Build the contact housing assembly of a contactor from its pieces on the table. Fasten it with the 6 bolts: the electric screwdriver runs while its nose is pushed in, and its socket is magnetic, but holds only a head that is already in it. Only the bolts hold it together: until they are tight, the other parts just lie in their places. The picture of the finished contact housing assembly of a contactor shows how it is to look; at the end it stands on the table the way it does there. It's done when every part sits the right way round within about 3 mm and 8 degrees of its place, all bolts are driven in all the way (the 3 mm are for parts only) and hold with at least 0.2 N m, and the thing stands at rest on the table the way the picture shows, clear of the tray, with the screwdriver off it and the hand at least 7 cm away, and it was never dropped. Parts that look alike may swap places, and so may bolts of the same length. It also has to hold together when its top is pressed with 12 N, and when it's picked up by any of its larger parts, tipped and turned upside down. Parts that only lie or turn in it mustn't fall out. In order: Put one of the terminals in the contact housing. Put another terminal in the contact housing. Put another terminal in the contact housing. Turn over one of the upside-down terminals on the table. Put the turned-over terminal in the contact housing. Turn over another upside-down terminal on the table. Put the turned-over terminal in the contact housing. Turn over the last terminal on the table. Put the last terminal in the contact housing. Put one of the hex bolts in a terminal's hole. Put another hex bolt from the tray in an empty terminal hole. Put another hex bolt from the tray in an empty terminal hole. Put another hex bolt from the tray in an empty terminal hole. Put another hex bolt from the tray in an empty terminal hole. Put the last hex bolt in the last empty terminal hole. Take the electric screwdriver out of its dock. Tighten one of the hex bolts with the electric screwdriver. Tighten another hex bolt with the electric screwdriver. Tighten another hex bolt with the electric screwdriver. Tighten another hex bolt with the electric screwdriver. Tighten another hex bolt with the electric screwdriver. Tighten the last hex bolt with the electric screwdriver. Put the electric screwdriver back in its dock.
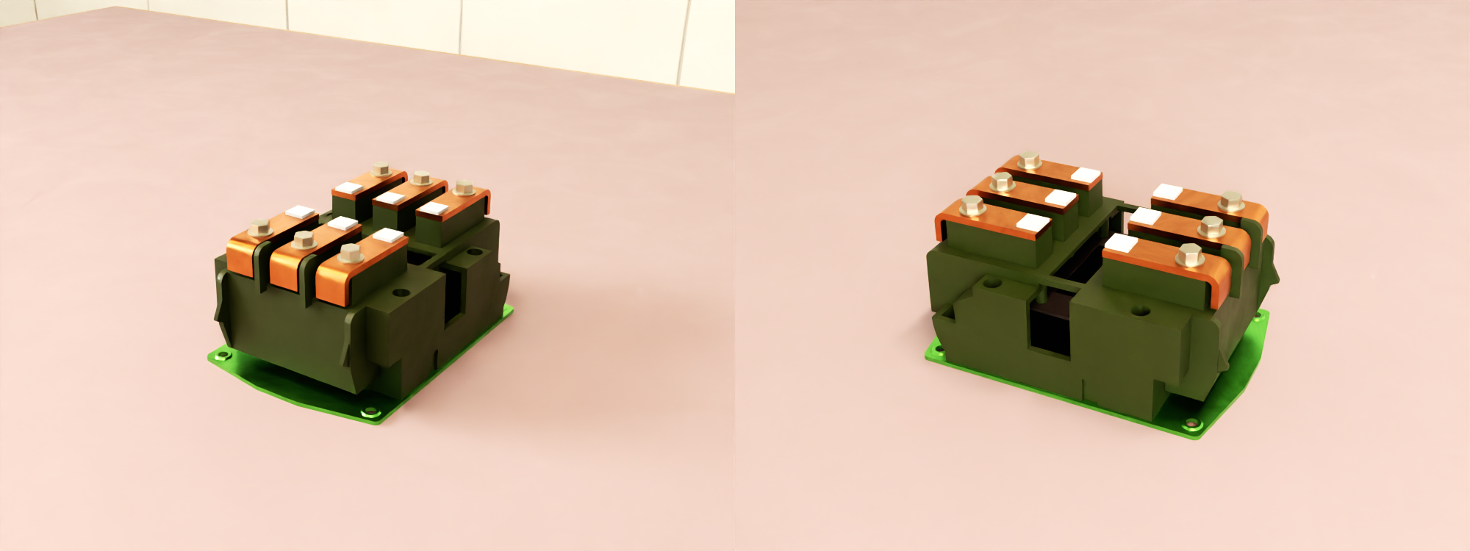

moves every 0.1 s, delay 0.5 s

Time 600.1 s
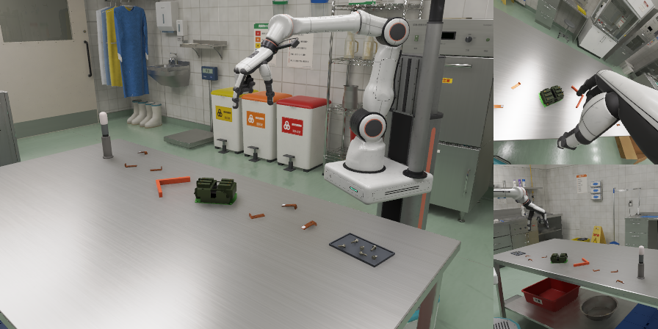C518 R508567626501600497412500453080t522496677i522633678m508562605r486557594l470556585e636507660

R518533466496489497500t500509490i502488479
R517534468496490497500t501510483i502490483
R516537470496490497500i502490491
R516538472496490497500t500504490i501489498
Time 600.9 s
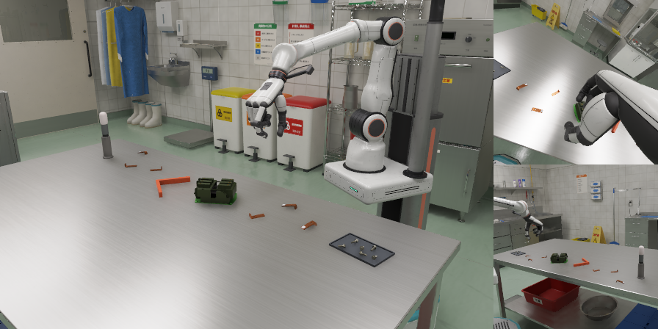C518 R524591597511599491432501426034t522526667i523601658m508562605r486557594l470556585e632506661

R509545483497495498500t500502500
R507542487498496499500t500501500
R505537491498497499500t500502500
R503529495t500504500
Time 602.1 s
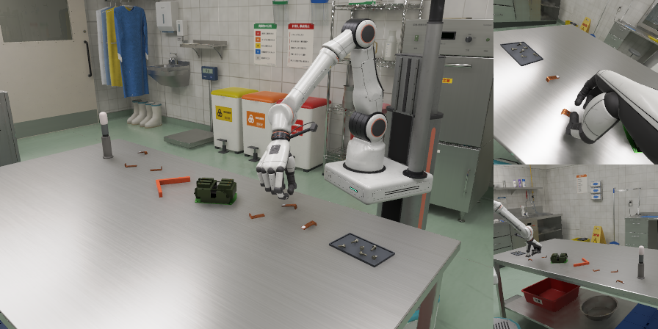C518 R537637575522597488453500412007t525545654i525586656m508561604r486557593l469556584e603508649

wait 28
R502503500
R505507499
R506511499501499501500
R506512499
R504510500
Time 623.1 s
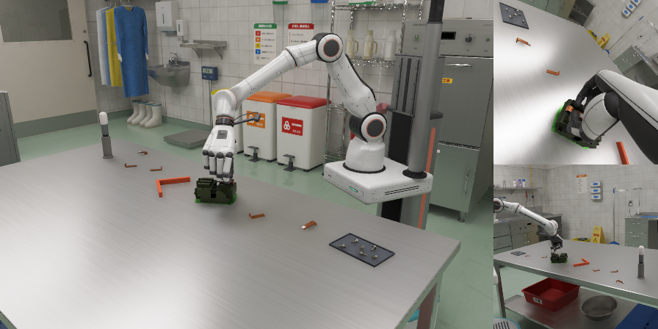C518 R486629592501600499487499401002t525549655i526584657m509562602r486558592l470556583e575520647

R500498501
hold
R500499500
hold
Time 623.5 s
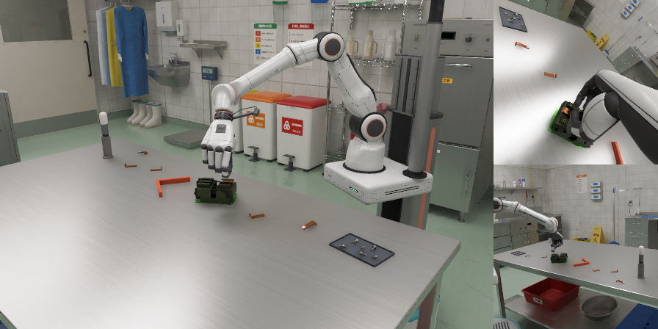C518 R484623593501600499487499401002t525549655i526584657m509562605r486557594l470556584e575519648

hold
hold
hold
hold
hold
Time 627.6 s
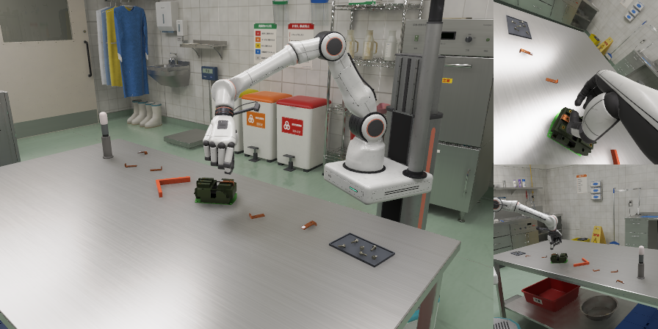C518 R489619587504600499494499400006t525547655i525586656m509562605r486557594l470556584e577518646

R539507466501488495500
R540509465501488495500
R539511466500488495500
R540512466500488496500
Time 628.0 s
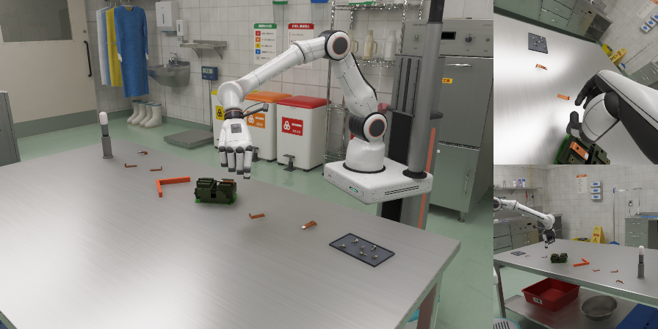C518 R504620575508600501509500400006t525546655i525587656m509562605r486557594l470556584e580517642

R540514466501488496500
R538516466501489496500
R532519471500490496500
R526518478500492497500
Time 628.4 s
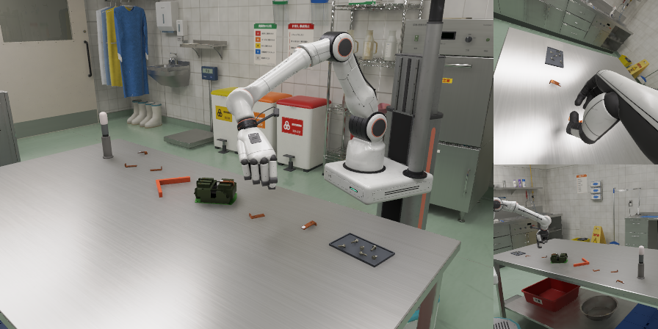C518 R521623560514599505527501404006t525546655i525587656m509562605r486557594l470556584e581519635

R517516486500495498500
R510514492499498499500
R505511497
R502506500499500499500
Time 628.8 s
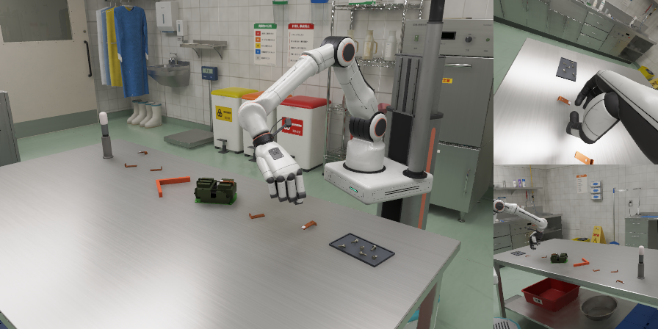C518 R541630544519598511546501411006t525546655i525587656m509562605r486557594l470556584e580524622

R501502501
R500500501
hold
hold
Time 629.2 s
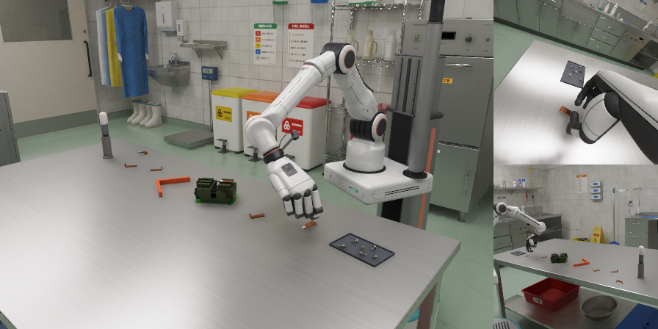C518 R547638538520597513552501415006t525546655i525587656m509562605r486557594l470556584e579528618

hold
hold
hold
hold
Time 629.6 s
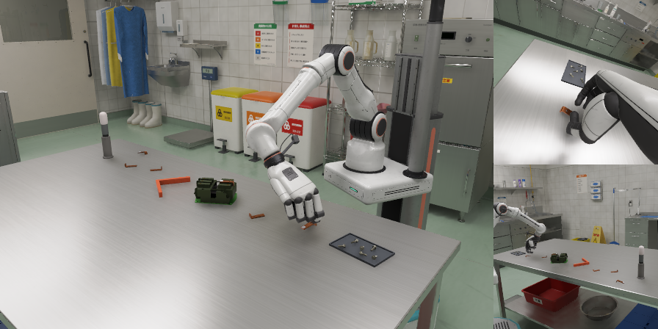C518 R548639538521597513552500415006t525546655i525587656m509562605r486557594l470556584e578528617

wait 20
R502501502
R504503503
R506505505500500501500
R507507506
R506508505
R504507503
R503506502
R501504502
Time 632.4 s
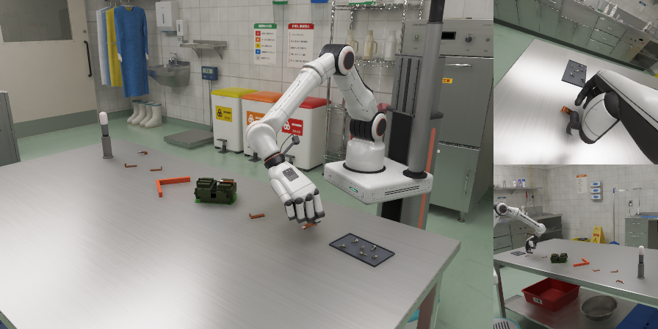C518 R549640538521597513552500415006t525546655i525587656m509562605r486557594l470556584e579528618

R500502502
hold
hold
hold
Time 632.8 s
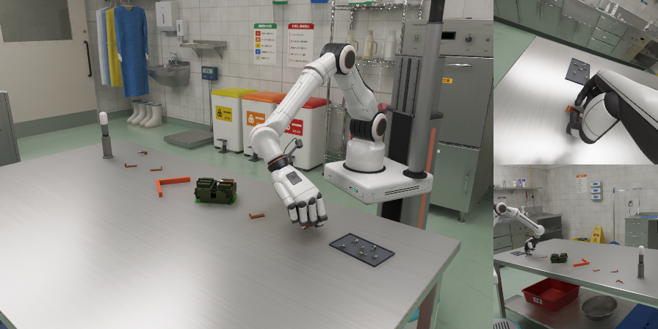C518 R551644540520597513552500415006t525546655i525587656m509562605r486557594l470556584e579528618

hold
hold
hold
hold
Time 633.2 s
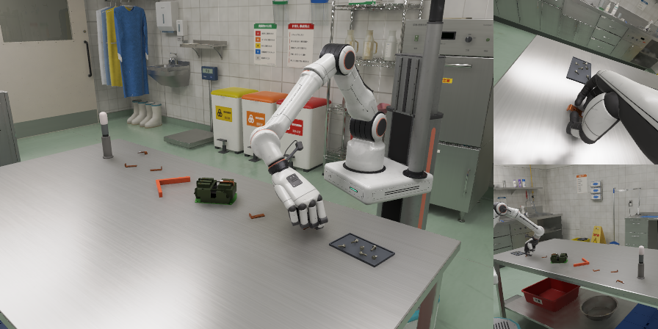C518 R551645540520597513552500415006t525546655i525587656m509562605r486557594l470556584e579528617

Rt500504500i500498500
Rt500507500i501496501
Ri501496501
Ri501495500
Rt500497500i500494500
Rt500499499i500498499
Rt500502498i500497498m500500497r500500497l500500498
Rt500504498i500499498m500499495r500500496l501500496
Rt500505499i500497499r500500496
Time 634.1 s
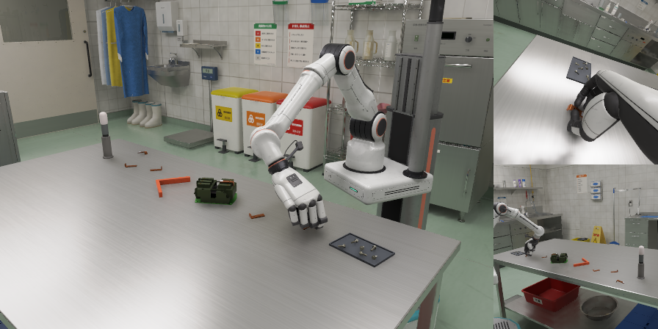C518 R551645540520597513552500415000t525552655i526583657m509562605r486557594l470556584e579528618

R501498501m500500495r500500496l501501496
R501496501m500500495r499500496l500501497
R501492501r499500496l500501497
R500488501m500501496r500501496l500501497
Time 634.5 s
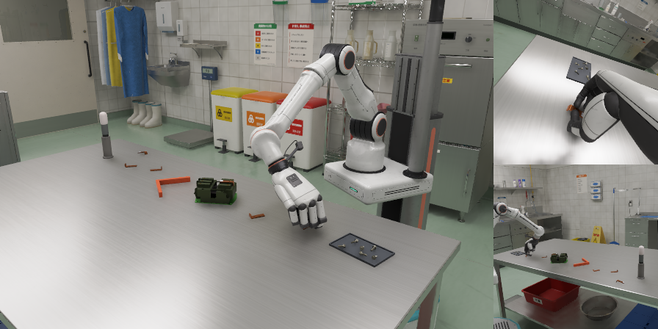C518 R551645540520597513552500415000t525551654i526581657m509562605r486557593l470556584e579528617

R500486501t500505498i501495498m500501497l500501497
R500486501i501495497m500501496r500501497l500501497
R501487501m500501496r499501497l500501497
R501490501r499501497
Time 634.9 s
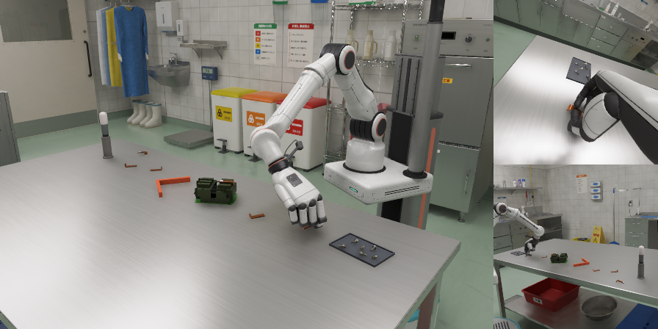C518 R551644540520597513552500415000t524552655i526581657m509561597r486557587l470557578e579527618

Rm500501497r500502497l500501498
Rr500502498
R500499501t500504498
hold
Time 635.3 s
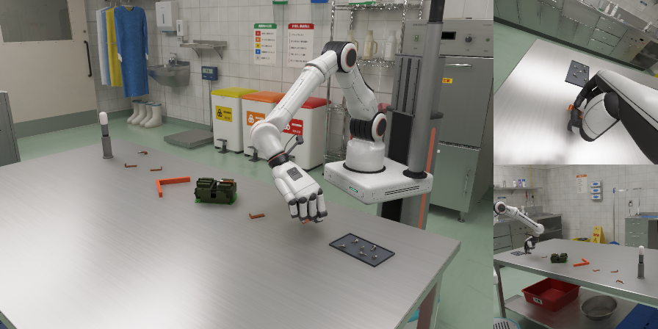C518 R551639540520597512552500415000t525553655i526581657m510562593r486558583l469558575e581525619

hold
Rr500501499
hold
hold
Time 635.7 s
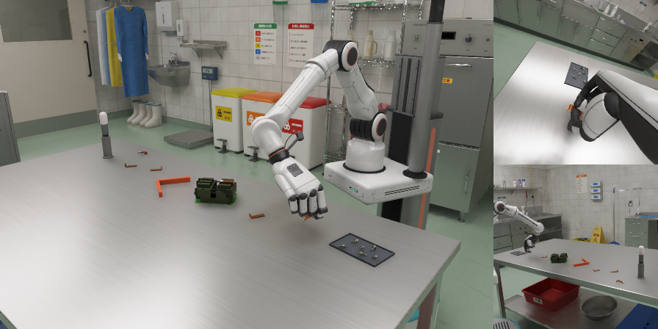C518 R551637540520597513552500415000t525553655i526581657m510564589r486560580l469559573e581525620

hold
hold
hold
hold
hold
hold
hold
Ri501494497
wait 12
R501498502t500503499i501495498
R500496502i501496498m500500502r499500501l501499501
R499494502t500502499m500500503r500499502l501499502
R498492503m500499504r500499503l501499503
R496490505500501500500i500497498m499499504r500499504l501499503
R491488508500503501500m499499504r500499504l501499503
R485486512500505502500t499502499m500500504l501499503
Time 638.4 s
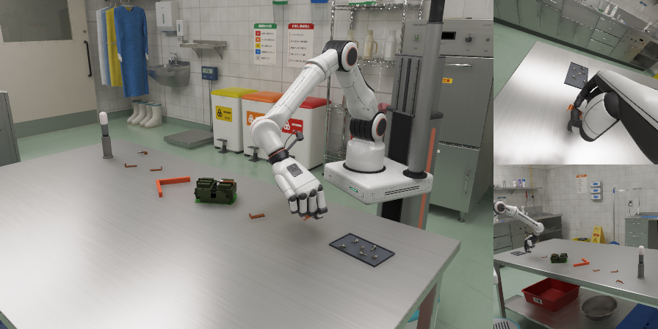C518 R551637540520597513552500415000t525552655i526581657m510564589r486561579l469559572e581525620

R476484519500506502500m500500503r500499502
R468483525500508503500m500500503r500499502l500499502
R464485528500510504500
R462487529500510504500t500501500
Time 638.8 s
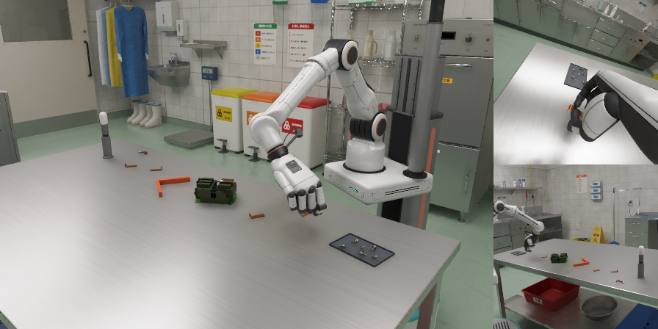C518 R550634541520597512552500415000t525552655i526581657m509563593r486560583l469558575e582524621

R461489530501510504500m500500501r500500501
R460490531501511504500l501500501
R460492531501511505500m500500501
R460495531501511505500
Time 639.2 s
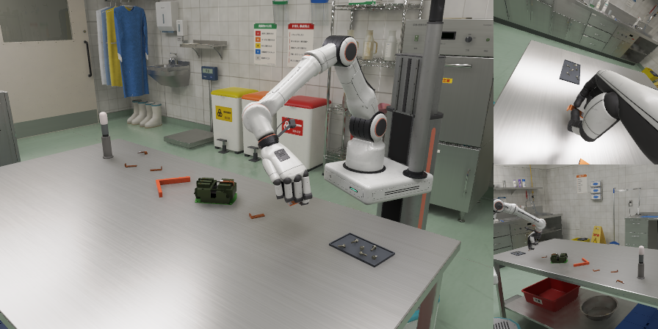C518 R537627549517598510542502409000t524552655i526581657m509562597r486558587l470557578e582520629

R459496531502511505500t500502499
R460497532502511505500
R460498530502510505500
R461500529502510504500
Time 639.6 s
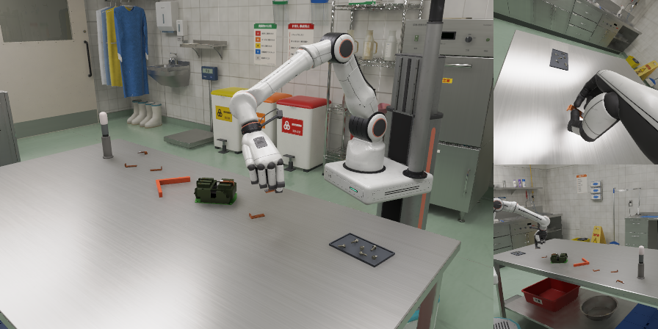C518 R520623562514599508526504403000t524552655i526581657m509562598r486558588l470556579e580519636

R467502525502509504500m500500501
R473504520502507504500
R482505514501505503500
R488506509501503502500
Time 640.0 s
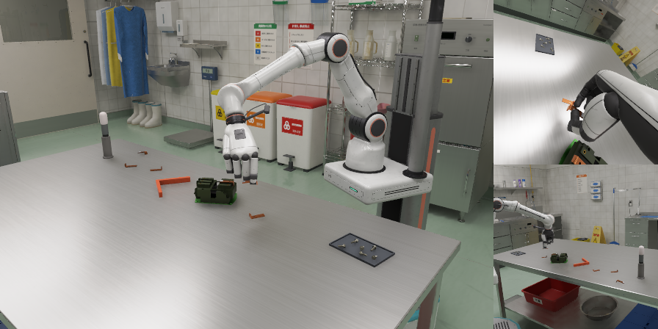C518 R501622575509599507509507401000t524552655i526581657m509562599r486558588l470556580e576520640

R494505505501502502500
R498504502
R500502501
hold
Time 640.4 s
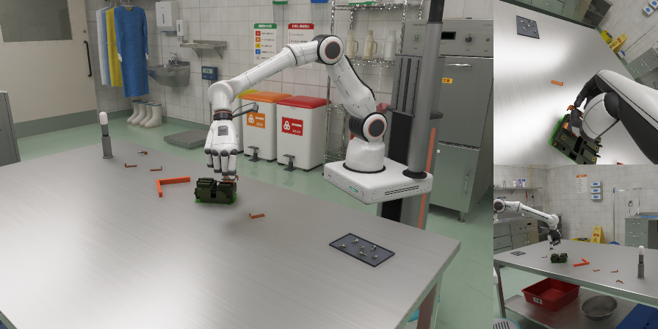C518 R487623585506599509496509400000t524552655i526581657m509561599r486558588l470556580e572522643

hold
Ri500498499
hold
hold
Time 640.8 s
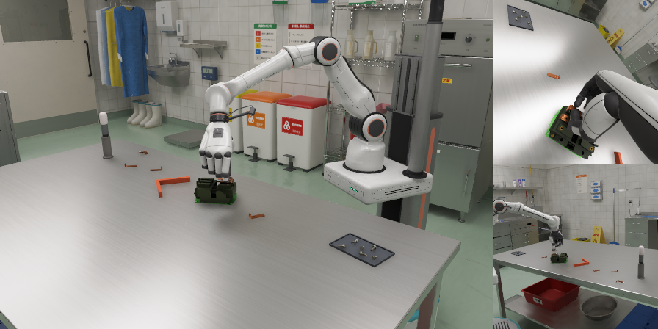C518 R485625587504599509494510401000t524552655i526581657m509561599r486558588l470556580e571523643

hold
hold
hold
hold
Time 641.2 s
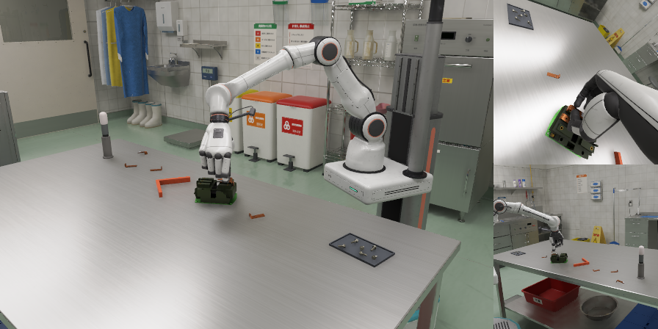C518 R485625587504599510494510401000t524552655i526581657m509561599r486558588l470556580e571523643

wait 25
R501500500
R501502500499501501500
R502504500499502501500
R502505500499502501500
R501506500
R500505500500500501500
R501504501
hold
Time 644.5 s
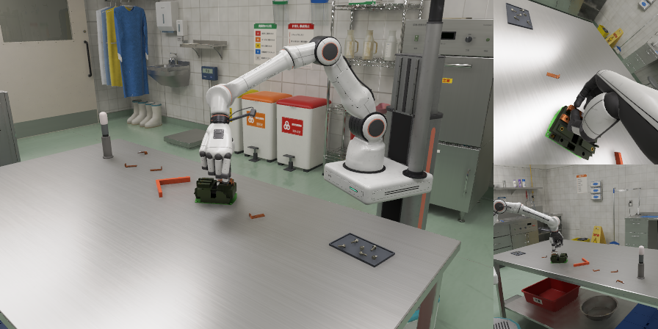C518 R485627587504600509492509401000t524552655i526581657m509561599r486558588l470556580e572522643

hold
hold
hold
hold
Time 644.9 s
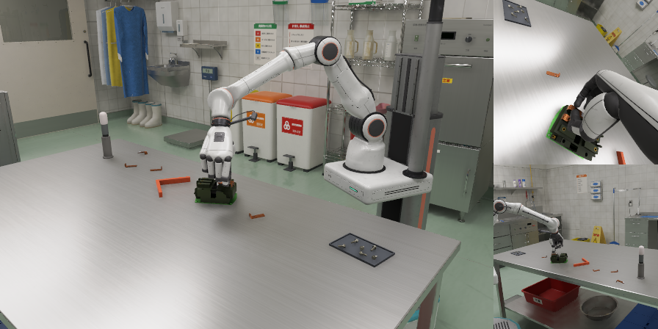C518 R485629586503600508491509401000t524552655i526581657m509561599r486558588l470556580e572522643

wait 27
R501501500e501504500
R501502500
hold
R500499501
hold
hold
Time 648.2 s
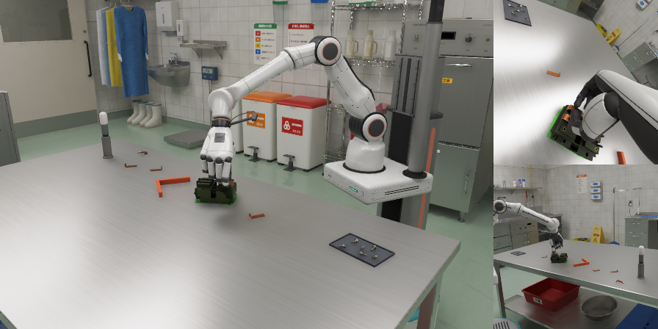C518 R485629586503600508491509401000t524552655i526581657m509561599r486558588l470556580e572522643

hold
hold
hold
hold
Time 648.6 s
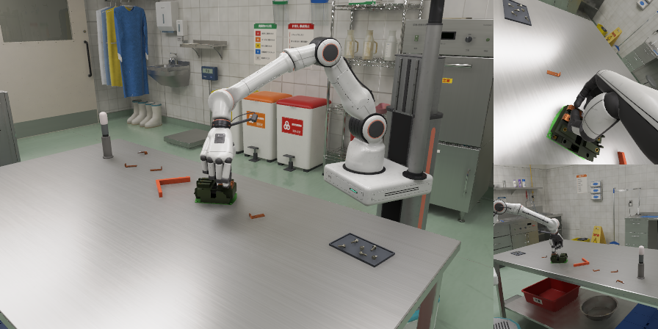C518 R485630586503600508491509401000t524552655i526581657m509561599r486558588l470556580e572523643

hold
Ri500499500
Rt500501500
Rt500499500i500501500
Rt500498500i500502499
Rt500497500
Ri500502500
Rt500499500m500500501r500500501l500500501
R501497500m500500503r500499503l500499503
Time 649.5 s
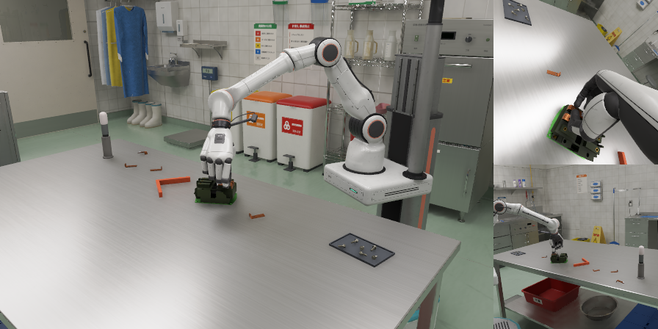C518 R485630586503600508491509401000t524552655i526581658m509561599r486558588l470556580e572523643

R501494500m500500504r500499504l500499503
R501491501m500500504r500499504l500500503
R500489501m500500503l500500502
R499487501r500500502
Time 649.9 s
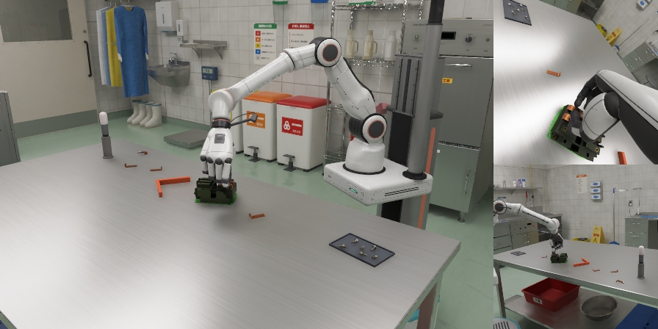C518 R485630586503600508491509401001t524550655i526583657m509562599r486558588l470556580e572523643

R497487501
R494488501
R494491501
hold
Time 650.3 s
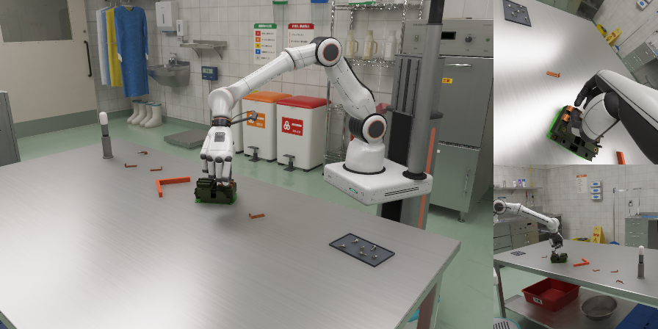C518 R485628586503600508491509401002t524549655i526584657m509561604r486557592l470556583e573523643

R500498501
hold
hold
hold
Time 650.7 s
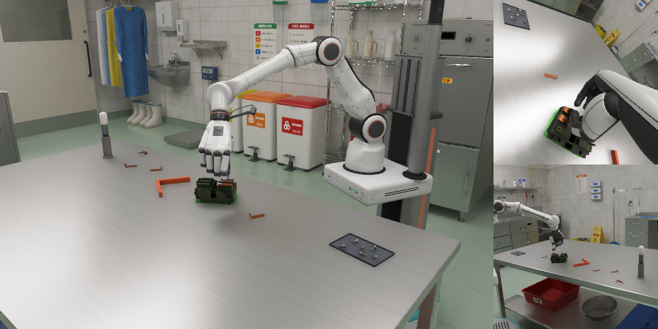C518 R483623586503600508491509401002t524549655i526584657m509561605r486557594l470555584e572523643

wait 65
R501492501
R501483501
R500476501
R500476500
R501483500
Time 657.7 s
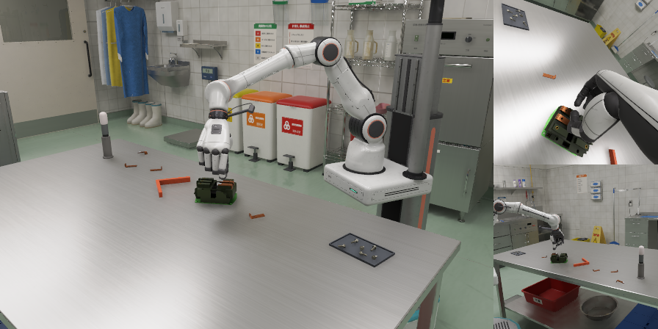C518 R483622587503600508491509401002t524549655i526584657m509561605r486557594l470555584e572523643

hold
hold
hold
hold
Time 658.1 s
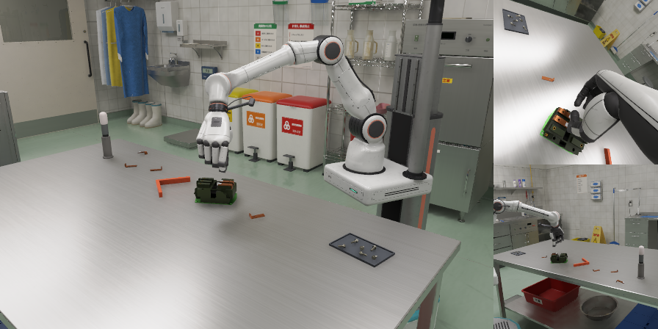C518 R482614587502600508491508401002t524549655i526584657m509561605r486557594l470555584e574522644

B501498501
B503492506
R500499501 B507483514
B512473522
B516464528
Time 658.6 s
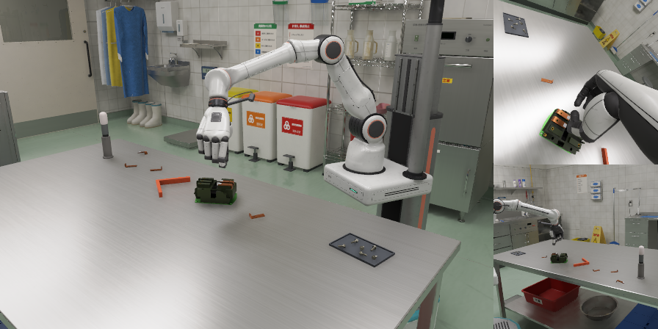C518 R483612587503600508491509401002t524549655i526584657m509561605r486557594l470555584e575521644

B520456534
B523450540
B525445544
B527441547
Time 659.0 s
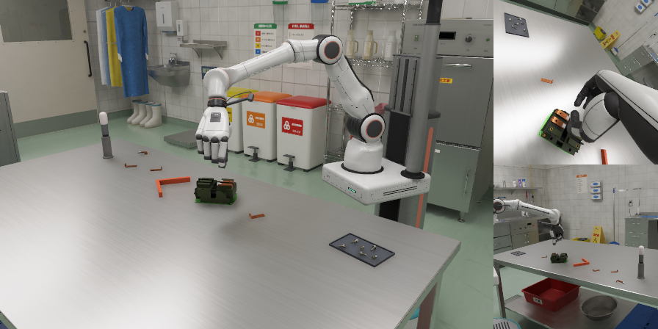C518 R481612586502600509494509401002t524549655i526584657m509561605r486557594l470555584e570521647

B528440548
B530438550
B528440548
B527442547
